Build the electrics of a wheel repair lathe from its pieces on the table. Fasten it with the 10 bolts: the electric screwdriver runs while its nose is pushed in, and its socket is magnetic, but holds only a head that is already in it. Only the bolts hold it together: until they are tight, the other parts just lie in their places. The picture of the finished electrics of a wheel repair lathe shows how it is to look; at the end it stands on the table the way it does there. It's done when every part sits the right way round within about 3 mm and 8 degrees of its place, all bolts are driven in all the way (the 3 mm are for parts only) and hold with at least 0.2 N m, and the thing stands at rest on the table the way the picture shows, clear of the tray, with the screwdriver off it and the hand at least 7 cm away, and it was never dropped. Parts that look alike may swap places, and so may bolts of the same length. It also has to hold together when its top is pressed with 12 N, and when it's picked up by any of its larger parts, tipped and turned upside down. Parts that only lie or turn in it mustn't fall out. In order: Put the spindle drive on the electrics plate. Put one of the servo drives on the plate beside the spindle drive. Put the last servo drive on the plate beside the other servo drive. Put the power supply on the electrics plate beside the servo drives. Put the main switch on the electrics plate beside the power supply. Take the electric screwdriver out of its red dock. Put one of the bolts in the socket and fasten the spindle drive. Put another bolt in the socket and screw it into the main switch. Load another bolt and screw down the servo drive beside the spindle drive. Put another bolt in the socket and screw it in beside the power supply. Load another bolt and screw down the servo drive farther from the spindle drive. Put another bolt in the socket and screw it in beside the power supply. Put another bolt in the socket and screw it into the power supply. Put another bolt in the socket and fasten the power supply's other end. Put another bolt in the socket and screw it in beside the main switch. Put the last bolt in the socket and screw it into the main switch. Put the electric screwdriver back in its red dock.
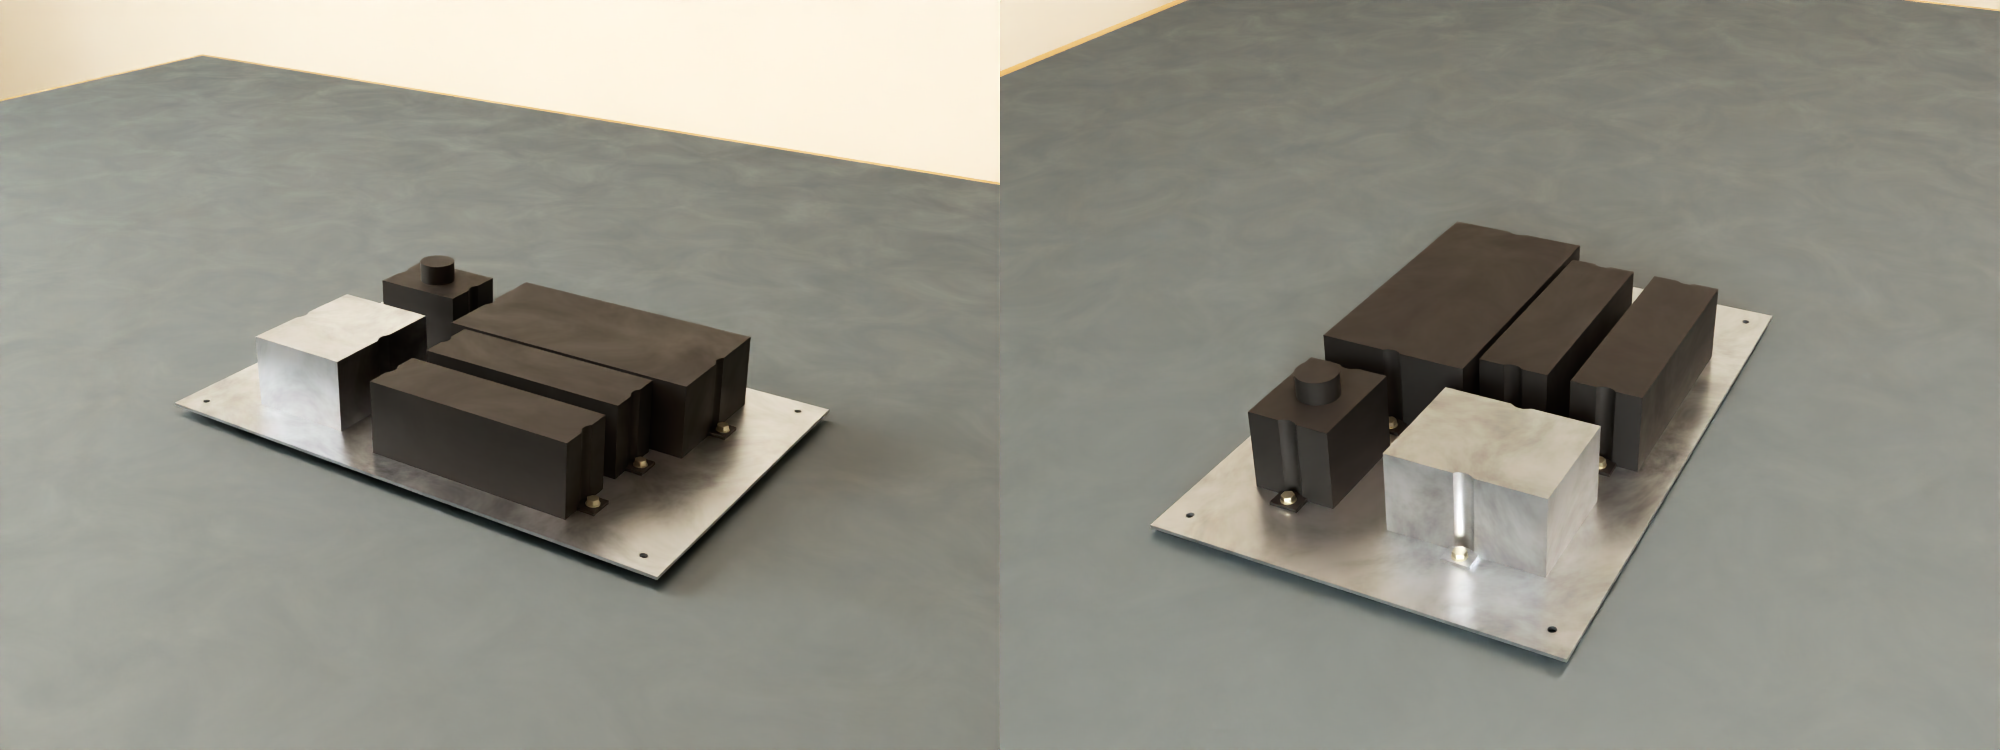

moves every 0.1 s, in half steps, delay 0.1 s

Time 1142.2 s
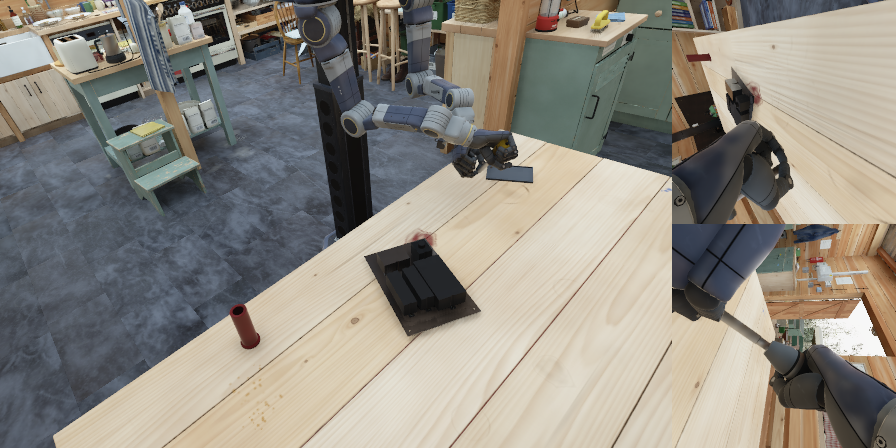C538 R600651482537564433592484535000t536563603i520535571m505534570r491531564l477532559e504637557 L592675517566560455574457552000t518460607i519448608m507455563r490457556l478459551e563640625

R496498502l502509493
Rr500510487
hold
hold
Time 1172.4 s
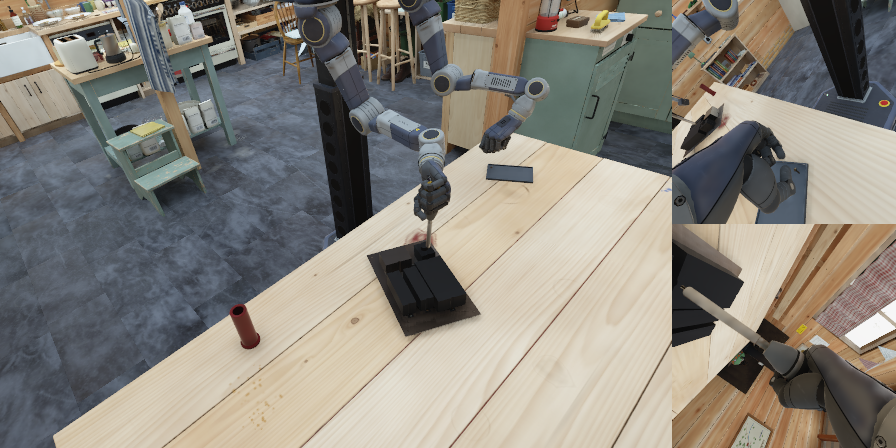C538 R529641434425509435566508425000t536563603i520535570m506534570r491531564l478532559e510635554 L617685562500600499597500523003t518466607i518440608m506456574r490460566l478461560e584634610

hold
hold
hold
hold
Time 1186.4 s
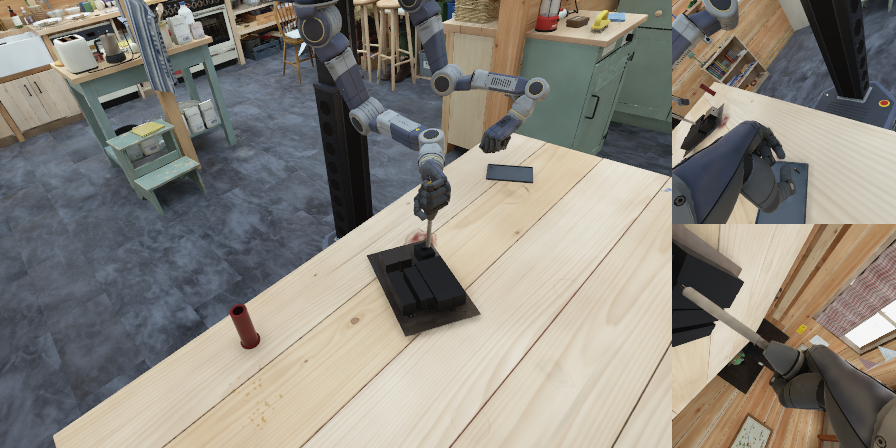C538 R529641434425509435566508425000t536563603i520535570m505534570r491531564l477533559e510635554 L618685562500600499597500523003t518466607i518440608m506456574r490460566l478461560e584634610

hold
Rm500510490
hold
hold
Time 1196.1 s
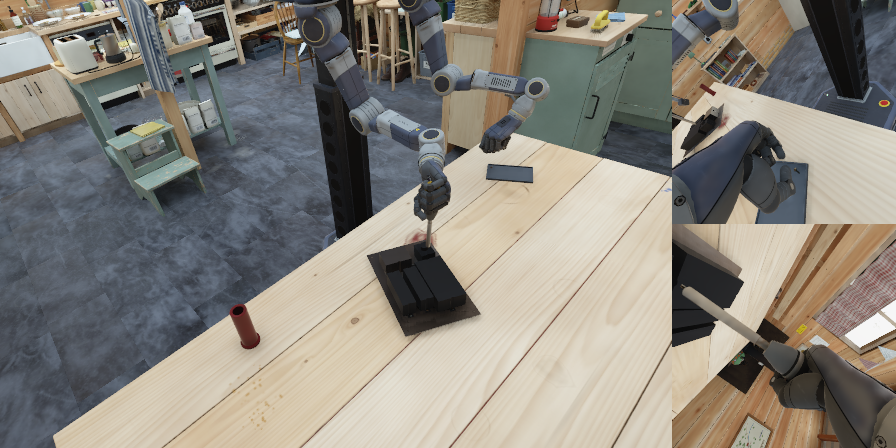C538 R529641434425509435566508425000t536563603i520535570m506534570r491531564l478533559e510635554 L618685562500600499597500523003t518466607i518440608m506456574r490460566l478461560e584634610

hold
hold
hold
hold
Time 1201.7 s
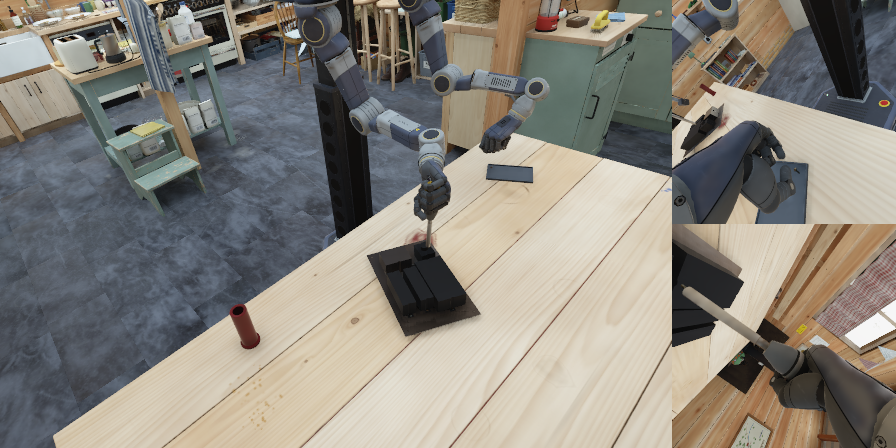C538 R529641434425509435566508425000t536563603i520535570m505534570r491531564l477533559e510635554 L618685562500600499597500523003t518466607i518440608m506456574r490460566l478461560e584634610

hold
hold
hold
hold
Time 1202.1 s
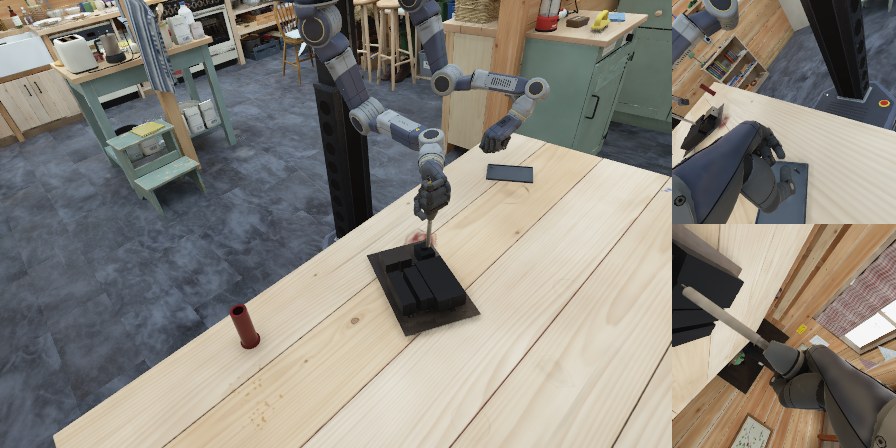C538 R529641434425509435566508425000t536563603i520535570m505534570r491531564l477533559e510635554 L618685562500600499597500523003t518466607i518440608m506456574r490460566l478461560e584634610

hold
hold
Rl502509494
hold
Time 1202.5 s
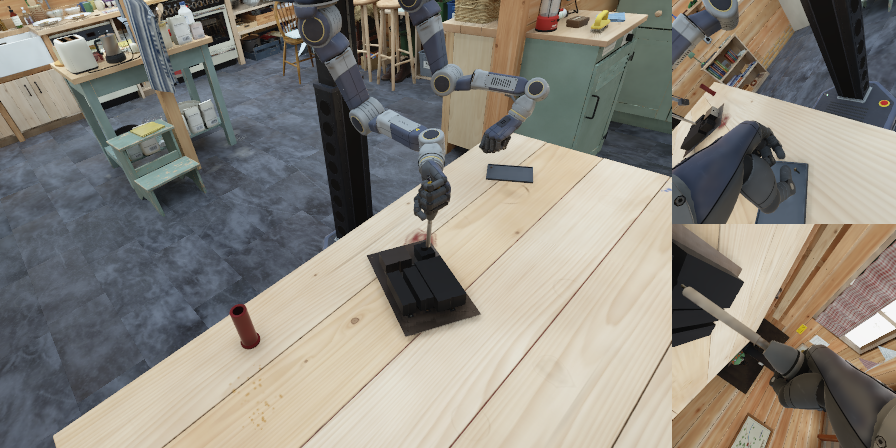C538 R529641434425509435566508425000t536563603i520535570m505534570r491531564l477533559e510635554 L618685562500600499597500523003t518466607i518440608m506456574r490460566l478461560e584634610

hold
hold
hold
hold
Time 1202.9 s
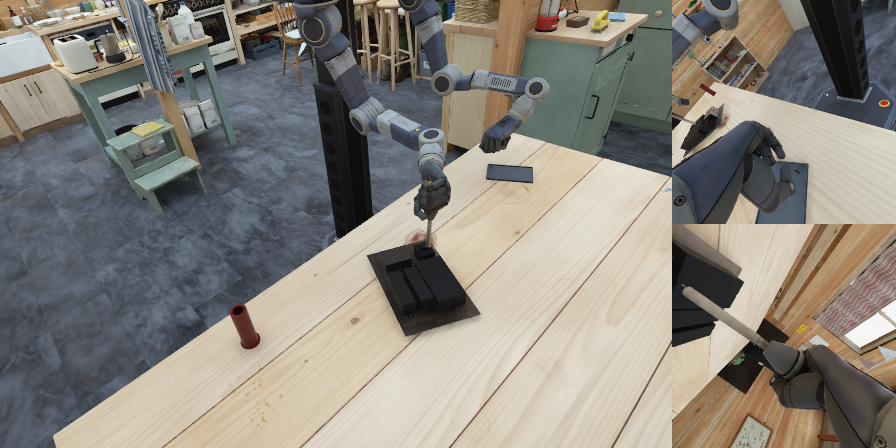C538 R529641434425509435566508425000t536563603i520535570m505534570r491531564l478533559e510635554 L618685562500600499597500523003t518466607i518440608m506456574r490460566l478461560e584634610

hold
hold
hold
hold
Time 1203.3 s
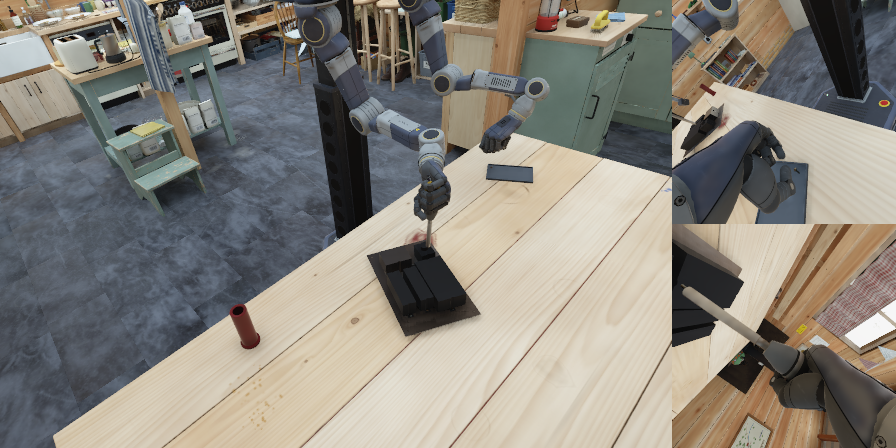C538 R529641434425509435566508425000t536563603i520535570m505534570r491531564l478533559e510635554 L618685562500600499597500523003t518466607i518440608m506456574r490460566l478461560e584634610

hold
hold
hold
hold
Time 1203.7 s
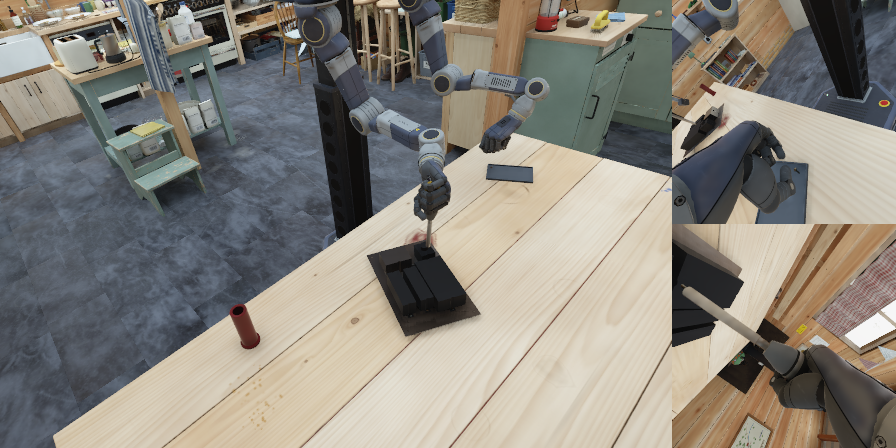C538 R529641434425509435566508425000t536563603i520535570m505534570r491531564l478533559e510635554 L618685562500600499597500523003t518466607i518440608m506456574r490460566l478461560e584634610

hold
Rl501509495
hold
hold
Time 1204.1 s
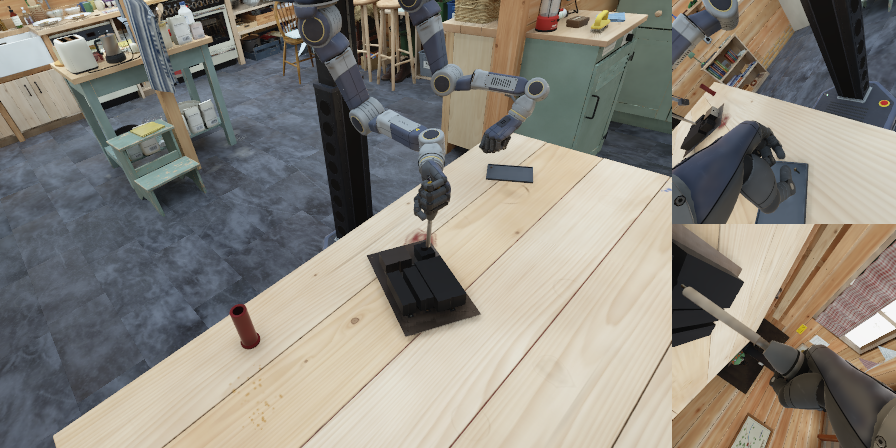C538 R529641434425509435566508425000t536563603i520535570m505534570r491531564l478533559e510635554 L618685562500600499597500523003t518466607i518440608m506456574r490460566l478461560e584634610

hold
hold
hold
hold
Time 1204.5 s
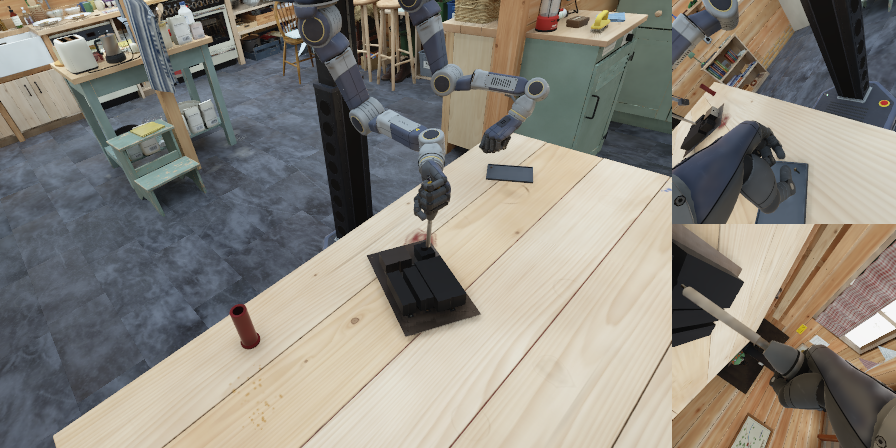C538 R529641434425509435566508425000t536563603i520535570m505534570r491531564l478533559e510635554 L618685562500600499597500523003t518466607i518440608m506456574r490460566l478461560e584634610

hold
hold
hold
hold
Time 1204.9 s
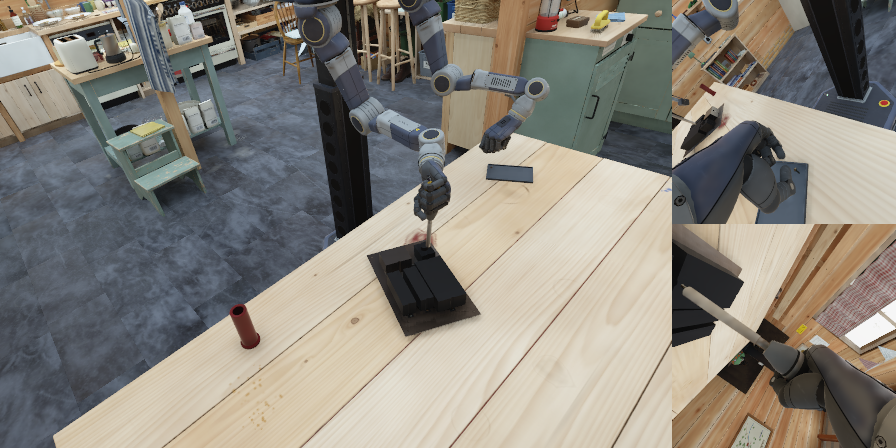C538 R529641434425509435566508425000t536563603i520535570m505534570r491531564l478533559e510635554 L618685562500600499597500523003t518466607i518440608m506456574r490460566l478461560e584634610

hold
hold
hold
hold
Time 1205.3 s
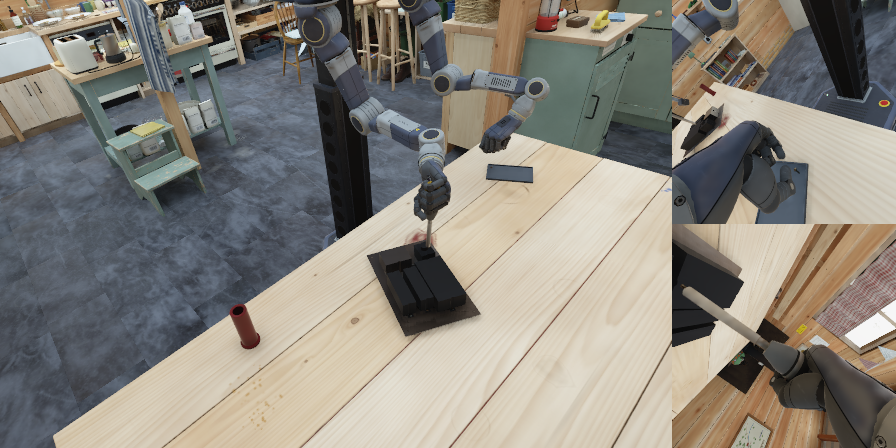C538 R529641434425509435566508425000t536563603i520535570m505534570r491531564l478533559e510635554 L618685562500600499597500523003t518466607i518440608m506456574r490460566l478461560e584634610

Ri501508487
hold
hold
hold
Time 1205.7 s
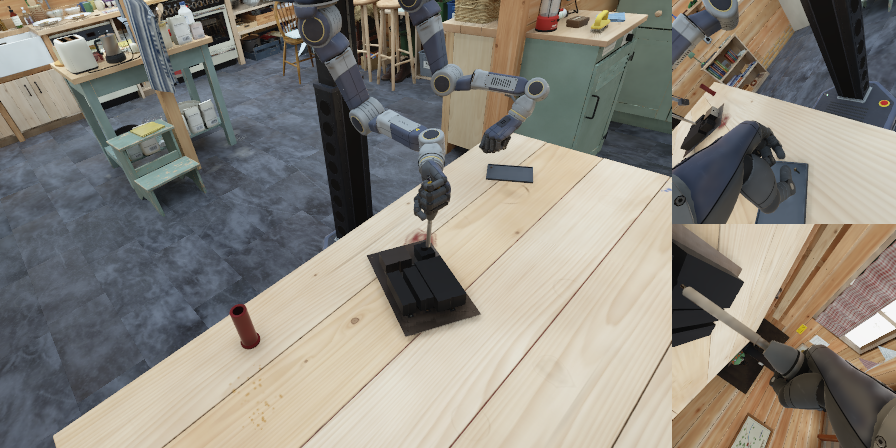C538 R529641434425509435566508425000t536563603i520535570m505534570r491531564l478533559e510635554 L618685562500600499597500523003t518466607i518440608m506456574r490460566l478461560e584634610

hold
hold
hold
hold
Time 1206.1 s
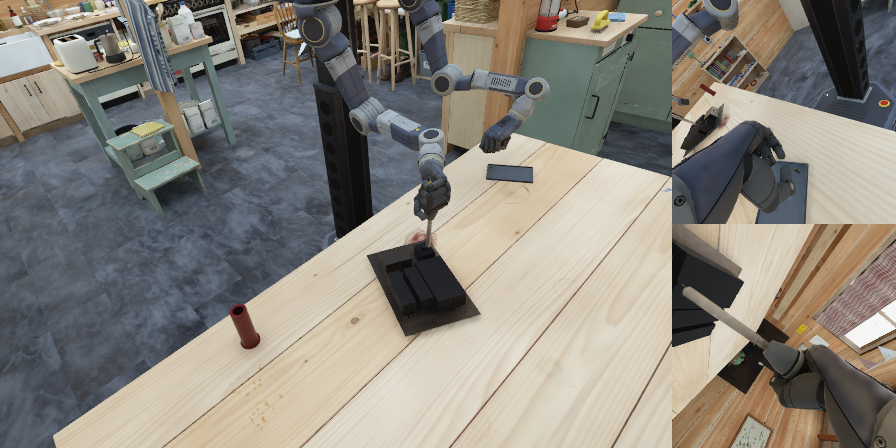C538 R529641434425509435566508425000t536563603i520535570m505534570r491531564l478533559e510635554 L618685562500600499597500523003t518466607i518440608m506456574r490460566l478461560e584634610

hold
hold
hold
hold
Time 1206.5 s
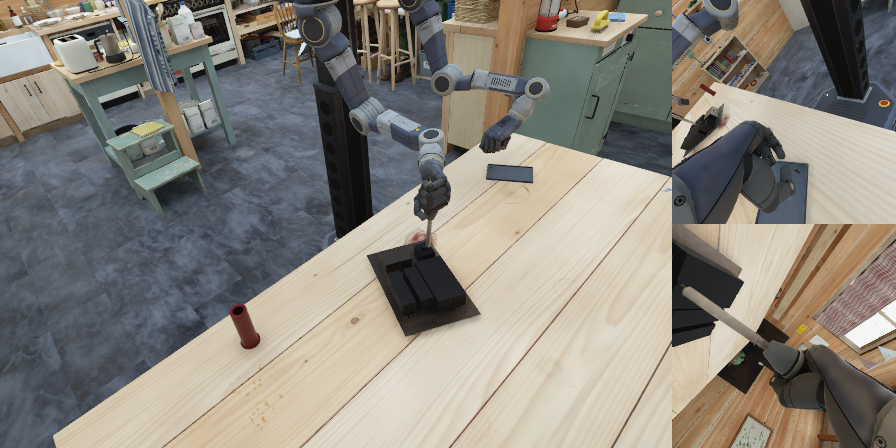C538 R529641434425509435566508425000t536563603i520535570m505534570r491531564l478533559e510635554 L618685562500600499597500523003t518466607i518440608m506456574r490460566l478461560e584634610

hold
hold
hold
hold
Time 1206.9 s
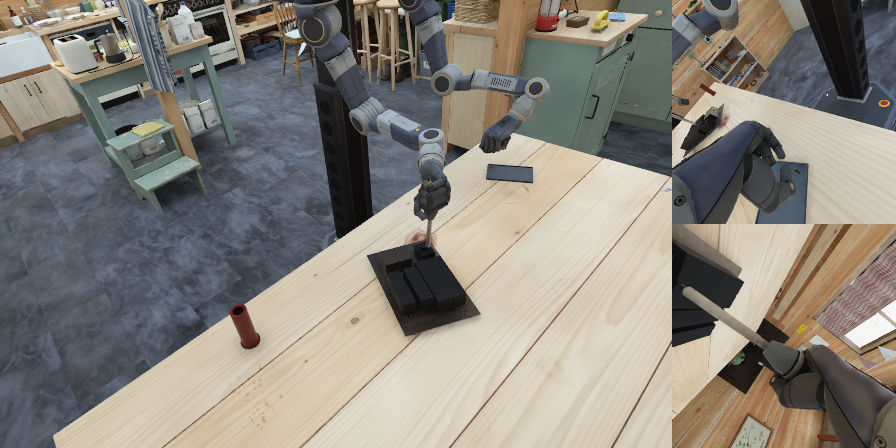C538 R529641434425509435566508425000t536563603i520535570m505534570r491531564l478533559e510635554 L618685562500600499597500523003t518466607i518440608m506456574r490460566l478461560e584634610

hold
hold
hold
hold
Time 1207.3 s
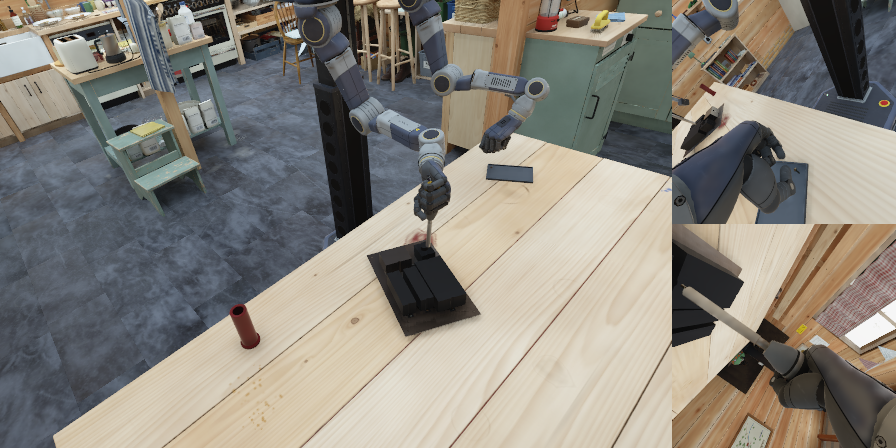C538 R529641434425509435566508425000t536563603i520535570m505534570r491531564l478533559e510635554 L618685562500600499597500523003t518466607i518440608m506456574r490460566l478461560e584634610

hold
hold
Rl501508494
hold
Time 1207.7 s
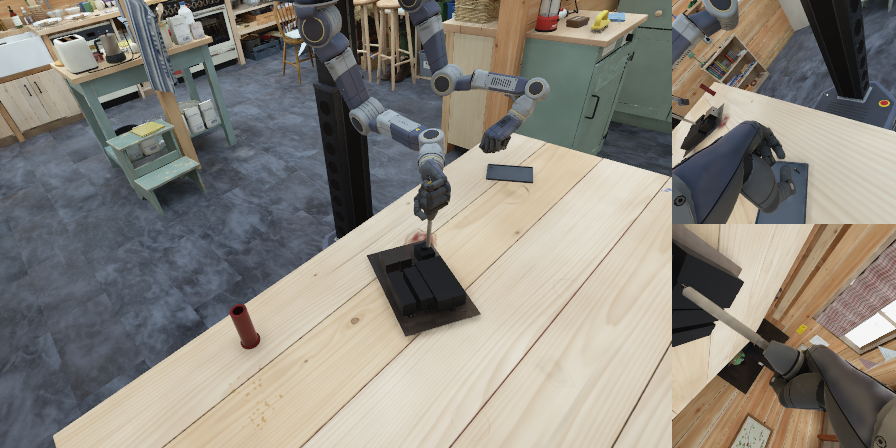C538 R529641434425509435566508425000t536563603i520535570m505534570r491531564l478533559e510635554 L618685562500600499597500523003t518466607i518440608m506456574r490460566l478461560e584634610

hold
hold
hold
hold
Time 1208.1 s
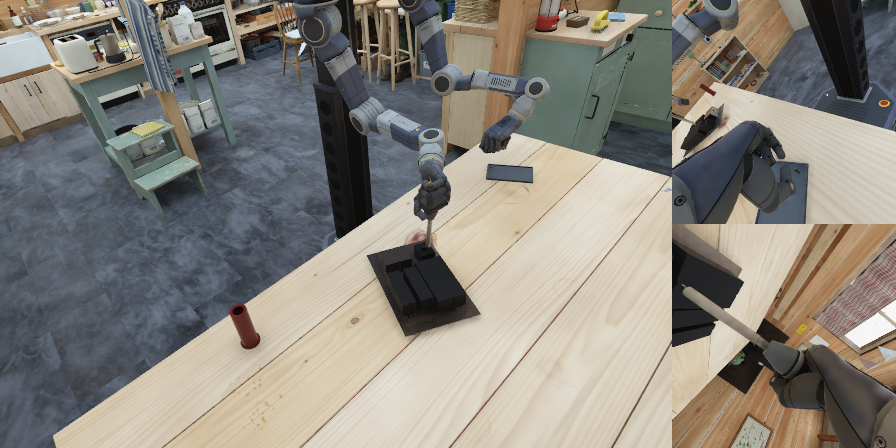C538 R529641434425509435566508425000t536563603i520535570m505534570r491531564l477532559e510635554 L618685562500600499597500523003t518466607i518440608m506456574r490460566l478461560e584634610

hold
hold
hold
hold
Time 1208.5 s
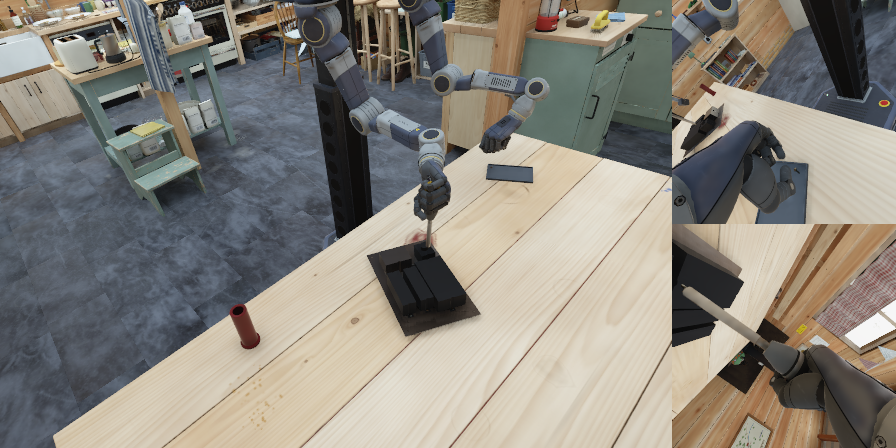C538 R529641434425509435566508425000t536563603i520535570m505534570r491531564l477532559e510635554 L618685562500600499597500523003t518466607i518440608m506456574r490460566l478461560e584634610

hold
Rl502509495
hold
hold
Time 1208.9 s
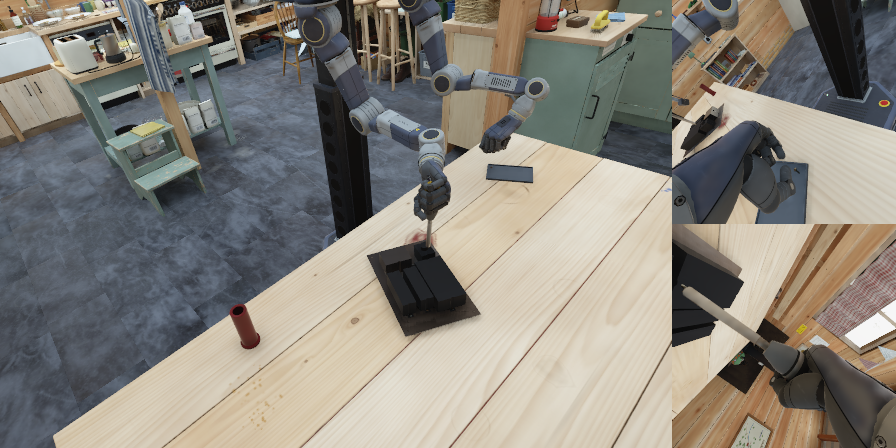C538 R529641434425509435566508425000t536563603i520535570m505534570r491531564l477533559e510635554 L617685562500600499597500523003t518466607i518440608m506456574r490460566l478461560e584634610

hold
hold
hold
Rr499509483
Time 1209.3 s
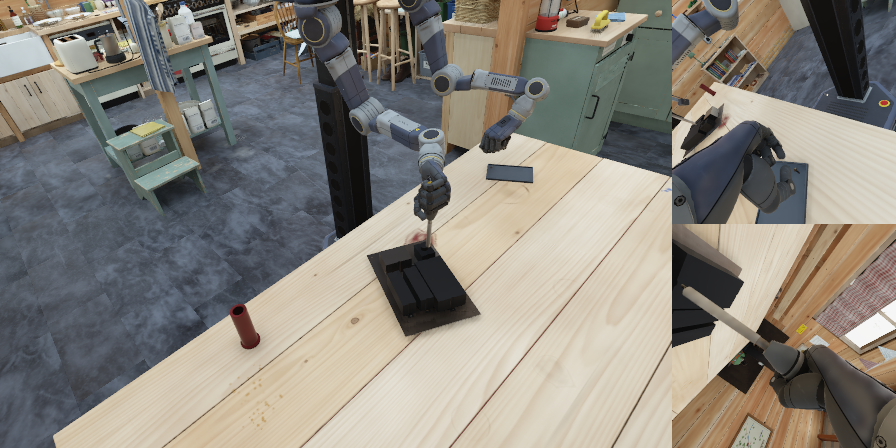C538 R529641434425509435566508425000t536563603i520535570m505534570r491531564l478533559e510635554 L618685562500600499597500523003t518466607i518440608m506456574r490460566l478461560e584634610

hold
hold
hold
hold
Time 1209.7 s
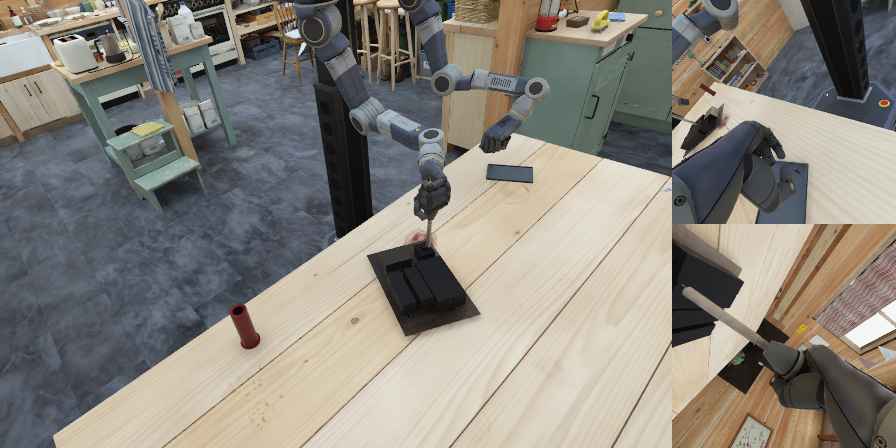C538 R529641434425509435566508425000t536563603i520535570m505534570r491531564l478533559e510635554 L618685562500600499597500523003t518466607i518440608m506456574r490460566l478461560e584634610

hold
R500498500503498495500 L496496499496496502500
R504502498507498486500 L487490494488492507500
R506504494509496475500e519492500 L478486490481488511500
